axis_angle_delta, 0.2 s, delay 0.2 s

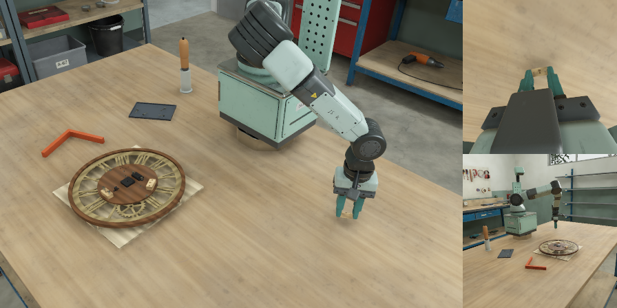R 146 398 37, 1 1 -100, -57 82 0, 30. Camera 889 697 791, -57 -54 -62, -70 71 2

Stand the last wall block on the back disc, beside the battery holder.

position: 0.3 0.2 0.0; rotation: -0.58 0.82 0.00 16.2; gripper: 0.0
